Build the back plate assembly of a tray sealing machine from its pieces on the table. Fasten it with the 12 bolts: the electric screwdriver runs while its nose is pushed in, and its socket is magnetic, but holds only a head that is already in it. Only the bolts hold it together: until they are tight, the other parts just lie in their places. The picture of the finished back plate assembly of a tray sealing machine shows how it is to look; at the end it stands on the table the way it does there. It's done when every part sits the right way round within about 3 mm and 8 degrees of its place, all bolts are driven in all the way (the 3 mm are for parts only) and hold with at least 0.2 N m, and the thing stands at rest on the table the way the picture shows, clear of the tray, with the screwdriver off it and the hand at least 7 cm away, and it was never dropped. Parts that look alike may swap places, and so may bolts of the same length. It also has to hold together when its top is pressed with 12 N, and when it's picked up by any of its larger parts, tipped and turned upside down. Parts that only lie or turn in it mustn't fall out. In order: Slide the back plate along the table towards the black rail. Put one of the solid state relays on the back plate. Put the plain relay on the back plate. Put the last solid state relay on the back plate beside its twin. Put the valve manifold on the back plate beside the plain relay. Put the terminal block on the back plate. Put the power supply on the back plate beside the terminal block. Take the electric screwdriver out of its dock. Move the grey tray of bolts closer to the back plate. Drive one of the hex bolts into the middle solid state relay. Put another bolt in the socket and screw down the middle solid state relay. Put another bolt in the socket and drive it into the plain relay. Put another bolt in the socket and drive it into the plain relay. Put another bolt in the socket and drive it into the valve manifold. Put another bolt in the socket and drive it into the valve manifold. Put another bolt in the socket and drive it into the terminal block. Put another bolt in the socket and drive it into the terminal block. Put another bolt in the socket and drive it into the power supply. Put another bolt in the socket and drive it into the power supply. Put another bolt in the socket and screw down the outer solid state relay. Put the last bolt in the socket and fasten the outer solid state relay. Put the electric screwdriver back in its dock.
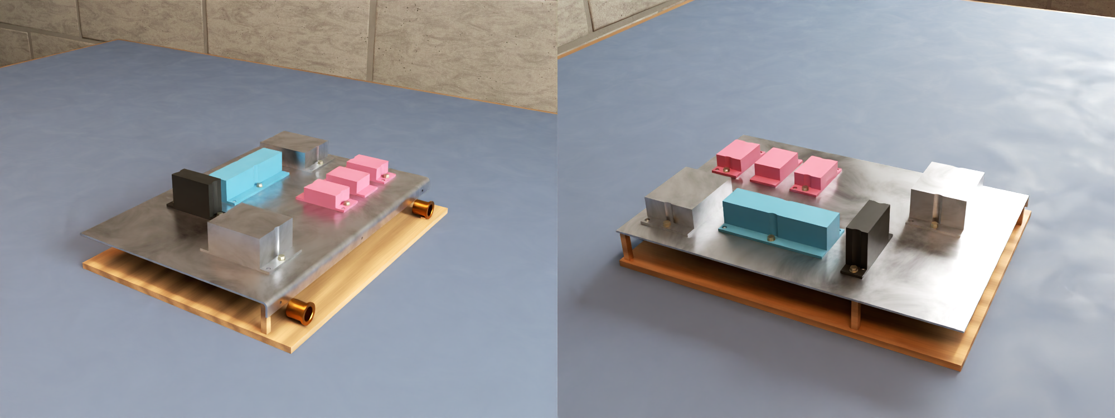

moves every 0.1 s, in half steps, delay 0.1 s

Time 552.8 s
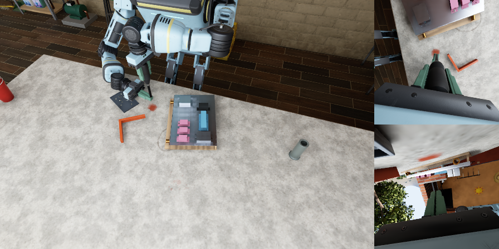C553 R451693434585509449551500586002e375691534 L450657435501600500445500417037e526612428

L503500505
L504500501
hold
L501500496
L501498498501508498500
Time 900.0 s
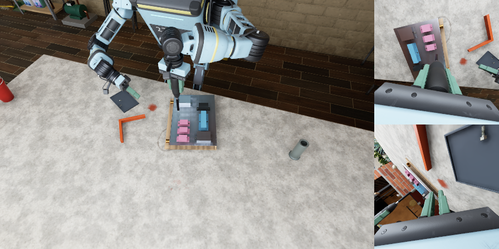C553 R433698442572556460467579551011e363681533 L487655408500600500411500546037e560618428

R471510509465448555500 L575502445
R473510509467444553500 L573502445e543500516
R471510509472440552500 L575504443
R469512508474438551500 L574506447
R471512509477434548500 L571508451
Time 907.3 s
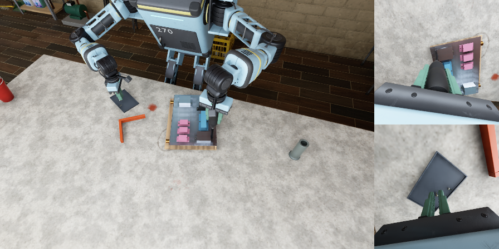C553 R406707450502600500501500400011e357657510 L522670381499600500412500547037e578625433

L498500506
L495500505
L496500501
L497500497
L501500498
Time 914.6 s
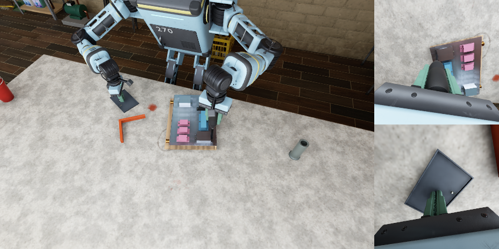C553 R406712451502600500499500400003e358659511 L522671381500600498412501547037e577632433

L500508500
R494502498
R492502498 L500508500
R492502500
R494502500 L500508500
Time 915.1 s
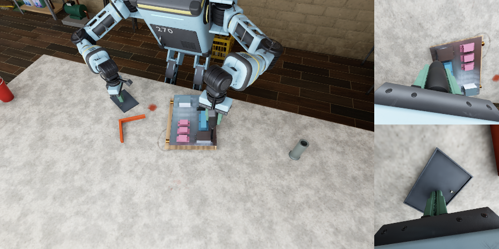C553 R406712450502600500499500400003e358659512 L522671381500600498412501547037e577632433

R496502499
hold
hold
hold
hold
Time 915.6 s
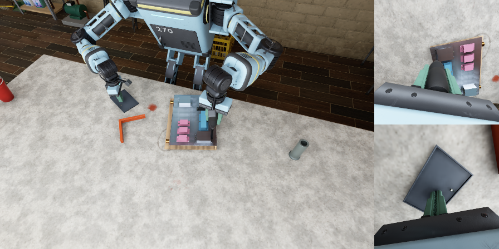C553 R405712450502600500499500400003e358659512 L522672381500600499411501546037e577632433

R501504498500498500495 L500508500
hold
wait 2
L501508498
hold
hold
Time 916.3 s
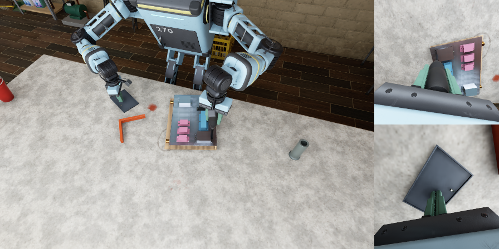C553 R405712450502600500500500400002e358659512 L522672381500600499412501547037e577632433

hold
hold
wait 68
R502502499
R502496499499502498500 L500506500
R504490499499506498500 L500502500
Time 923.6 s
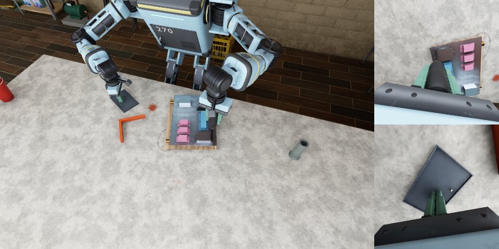C553 R405712450502600500500500400002e358659512 L522672381500600499412501547037e577632433

R507486498500516494500 L502494501
R514484495497528489500 L504486501
R520486495496544482500 L504472501
R527486493496556476500 L504456501
R529490491497566472500 L499450504e499470498
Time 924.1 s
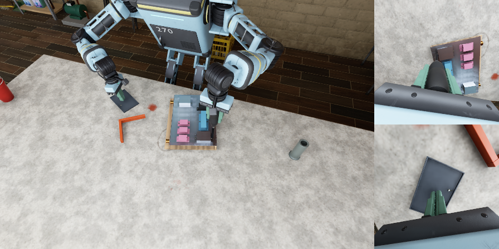C553 R409708449512599495472499404002e357660514 L523667381500600499412500547037e577631433

R530492489498570468500e496522524 L491452510
R532492490503570466500 L477460523e496472499
R532490488505570464500 L460468533e492470498
R532494488510570461500 L450480539
R532492488513568460500 L443486543e479486492
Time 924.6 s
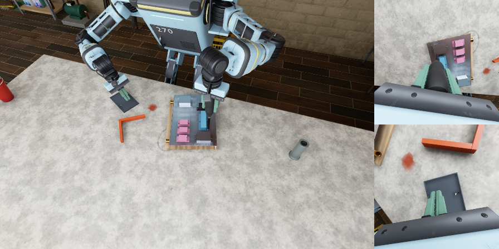C553 R417706446535592482421519442002e357665520 L517657387500600499412501547037e576624433

R532488488515566458500 L438488546
R532488490520564456500 L436490547e473478491
R531492492523560452500 L437492550
R531486492525558453500 L438484548e468480489
R531484492527556451500e511528522 L434486547
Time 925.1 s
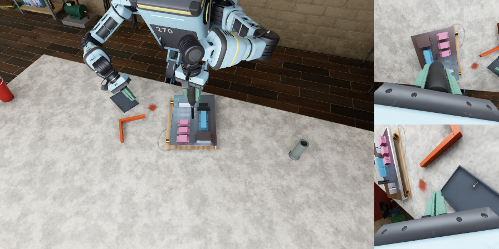C553 R426703443556577470419559501002e359673526 L499654399500600499412501547037e569619430

R531486492530552450500 L434490547
R528486489532550449500 L434488545
R531492494537546446500 L438494546
R532486490537544446500 L436488547e450484493
R532486490538540444500 L438490548e451472497
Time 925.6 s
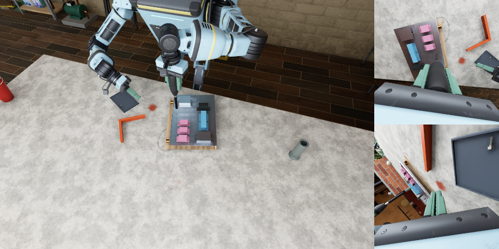C553 R434699441572556460469578553002e363682532 L481652412500600499411501547037e557615427

R529486491540536442500e525534515 L440490548
R529488491542532443500 L440492548e449482499
R529486493544528441500e528540510 L440490546
R527478491544524441500 L436480545e443476505
R530490496547520440500 L440496548
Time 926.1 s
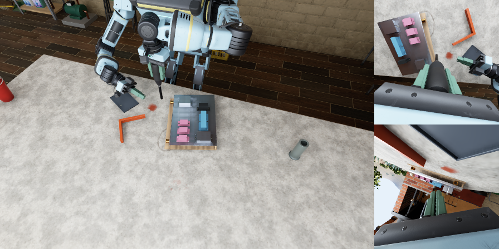C553 R442695438583531453528550582002e371689535 L464650425500600499412501547037e542610427

R525482490542516445500 L444486541
R525492492535512455500 L453502535
R523496492528508466500 L466510526
R519500491516506479500 L481516516
R517502492507502489500 L492516508
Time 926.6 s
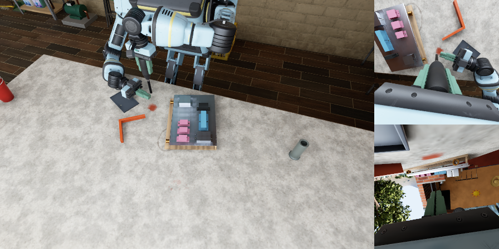C553 R449692435586510450550503586002e380697537 L452650435500600499412501547037e528608428

R512504495503500497500 L497514503
R507502498 L498510501
hold
R500500500
hold
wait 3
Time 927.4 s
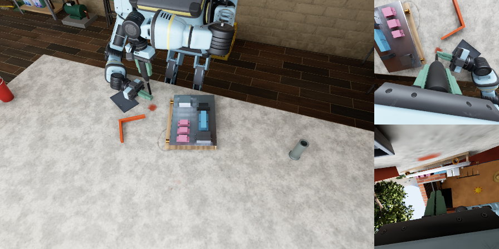C553 R451693434586509449551500586002e382698536 L451654435500600499412500547037e527610428

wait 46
L500500500
L500508500
L500516500
L500514500
L500510500
L499506502
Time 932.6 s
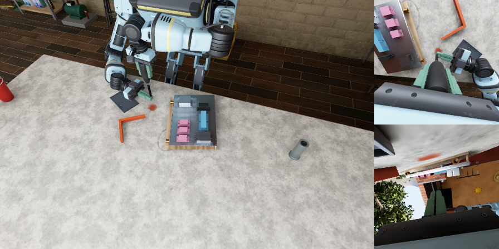C553 R451693434586509449551500586002e382698536 L451657435500600499412500547037e527612428

L498502501
R500498500 L499502502
L503500503
L506500502
L504500499
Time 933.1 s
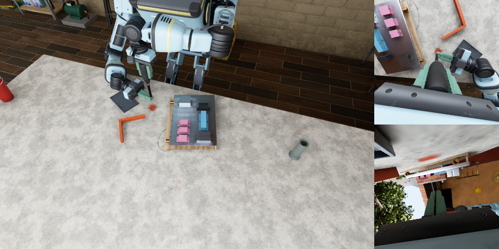C553 R451693435586509450551500586002e382698536 L451657436499600498412500547037e527612427

L501500496
L499500496
L497502497
L496500501
L497500503
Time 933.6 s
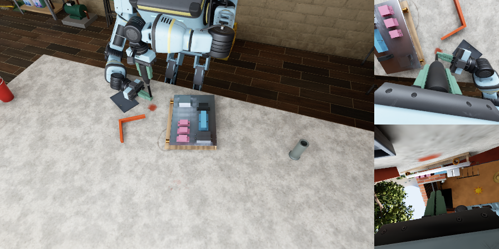C553 R451693434586509449551500586002e382698535 L451657435500600500412500547037e527613427

L500500506
L503500503
L504500499
hold
L501500498500498500500
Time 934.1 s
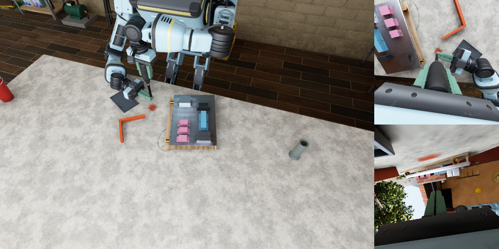C553 R451693434586509450551500586002e382698535 L451657435499600499412500547037e527612427

L500498500500488500500
L500500500500474500500
L500500500501454498500
L498500499501436498500
L498498501500428500500
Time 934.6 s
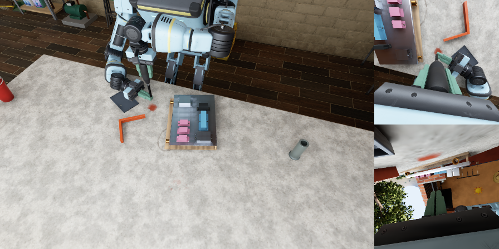C553 R451693434586509450551500586002e382698535 L451657435500600499402500521037e527612427

L499498502500424500500
L499498502500424500500
L500500500500424500500
L500500500500424500500
L500498500500426500500
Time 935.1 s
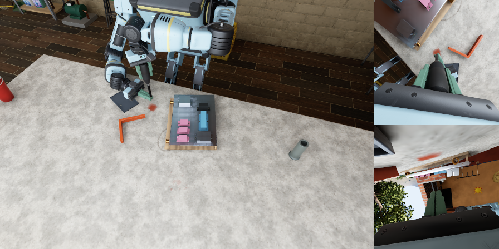C553 R451693434586509450551500586002e382698535 L450658435500600499413500451037e527610428

L500498500500436500500
L498500499500446500500
L500500500500466500500
hold
L500498500500498500500
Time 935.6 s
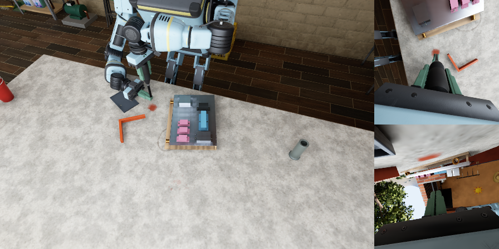C553 R451693434586509450551500586001e382698535 L450658435500600499445499417037e527609428

hold
Le486584490
Re501496502
Le497530497
L500494500
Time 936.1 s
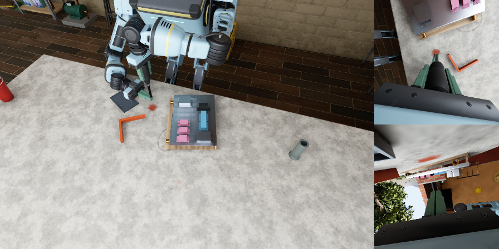C553 R451692434586509449551501586001e381699535 L450657435500600499445499416037e525619427

hold
hold
hold
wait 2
R500500500500500500515
R500500500500500500509 Le504488501
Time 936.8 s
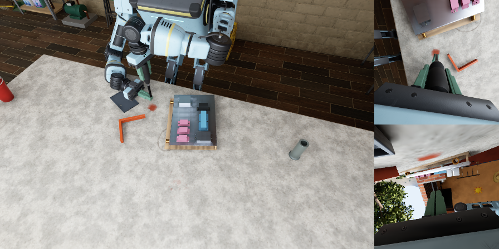C553 R451693434586509450551500586001e382699535 L450658435501600499445500417037e525620427

hold
hold
hold
hold
hold
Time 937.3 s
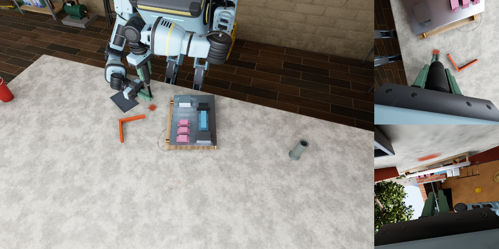C553 R451693434586509450551500586010e382698536 L450658435500600499445500417037e525618427

Le504486501
hold
R499500502 L502496501
R495500503 L502494501
R488500507 L501486498
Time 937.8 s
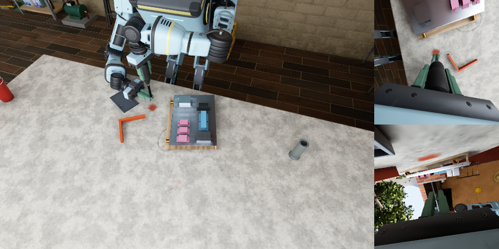C553 R451693435586509450551500586010e382698536 L450658435500600499445500417037e526617427

R480500511499500504500 L504482491
R471500515497498510500 L511480480
R465502514495496519500 L520484464
R460508510493494533500 L531490446
R457514505490490547500 L539498432
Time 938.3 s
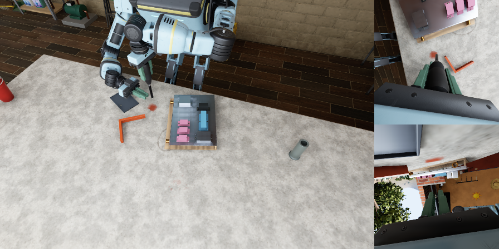C553 R443693438585517451549508587010e377695538 L454654429501600499445500417037e528615427

R458518501487486557500 L547504425
R459518499488482561500 L550510422
R457518499487478563500 L548510422
R455520498490474561500 L546510421
R454518500492472560500 L544508421e523498500
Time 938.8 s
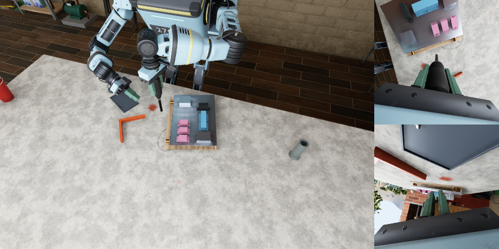C553 R433698438574552458524537590010e364683532 L465656410500600499445500417037e539618425

R452516500495468559500 L544506421
R452516502497464557500 L544506419500500500500
R454516502502460556500 L543514424
R452510502504460555500 L537518437
R452508502507458552500 L528524456
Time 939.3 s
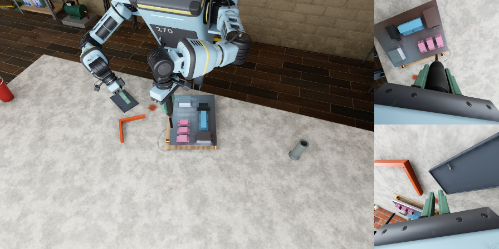C553 R419703438543587477467539586010e360671519 L478660387501600500445500417037e543618425

R451510504512456549500 L520530472
R454508502513456545500 L510528486
R458508501513462539500 L505520495
R468506502511470530500 L502510501
R479504503507480520500
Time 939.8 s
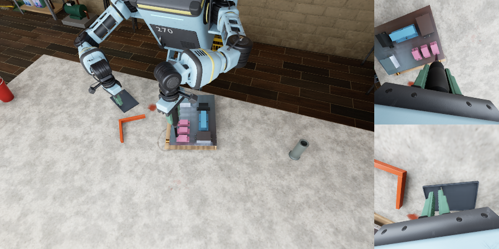C553 R406705438508600496426508567010e362661507 L482667381501600500445500417037e545622425

R489502503505488512500
R496500501
hold
R500500500
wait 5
R500500500499500502500
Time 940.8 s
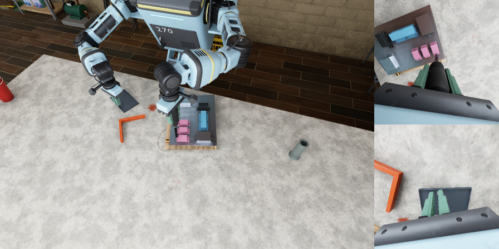C553 R404706439501600500421501561010e363659504 L482667381501600499445500417037e545622425

hold
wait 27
L500498500
L504502499
L506506500
L504506499
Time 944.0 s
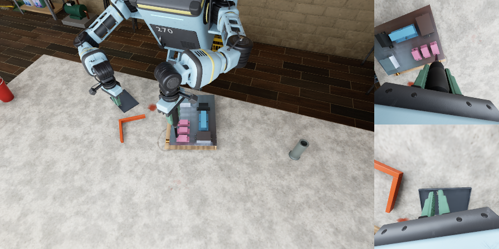C553 R404706439500600500421500561010e363659504 L483667381501600499445500417037e545622425

L502504501
L499502504
L501502504
L499502502
L496502501
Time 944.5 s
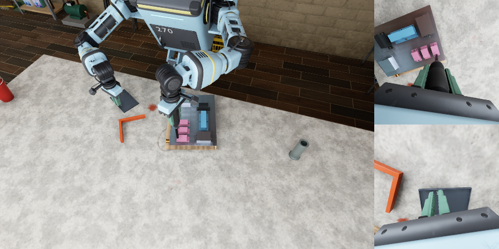C553 R404706439500600500421500561010e363659504 L483669381501600499445500417037e546623425

L496500499
L499500496
L503500497
L504500499
L503500503
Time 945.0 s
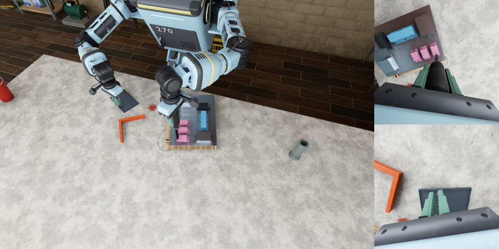C553 R404706439500600500421500561010e363659504 L483670381501600500445501417037e545624425

L503500505
L498502506
L495500505
L494500500
L495500495
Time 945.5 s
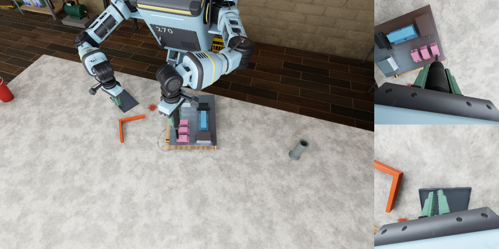C553 R404706439500600500421500561010e363659504 L483670381501600498445499417037e546624425

L500500494
L503500495
L504500499
L503500503
hold
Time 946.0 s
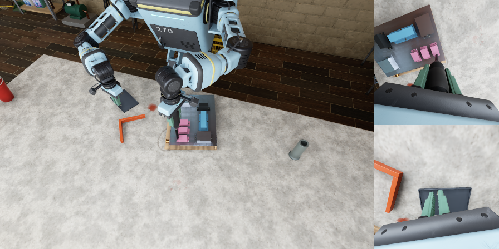C553 R404706439500600500421500561010e363659504 L483670381501600500445501417037e545624425

L499500502
L498500501
hold
hold
hold
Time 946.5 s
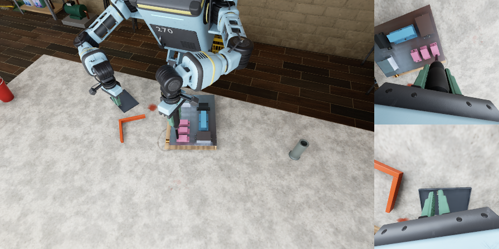C553 R404706439500600500421500561010e363659504 L483670381501600499445500417037e546624425

Le498526499
Re496496499
hold
hold
hold
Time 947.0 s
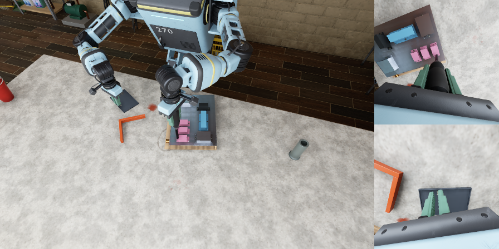C553 R404706439500600499421500561010e363659504 L483670381501600499445500417037e545627425

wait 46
R500502500500500500504 L500502500
R501506502500502500500 L500506500
R504512507500504500500 L499510502
R507516512500508500500 L498512501
R507520512501508498500
